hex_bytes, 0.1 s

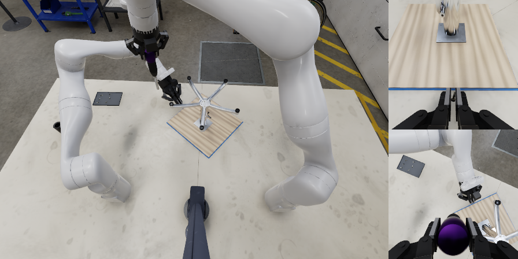R -155 407 546, -14 94 32, 93 1 38, 36. L -86 763 628, 52 71 -48, -68 0 -73, 6. Camera 1570, 0 86 51, 100 0 0

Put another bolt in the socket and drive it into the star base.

800800800800800800AFB7DA80F7578027E97E8F41
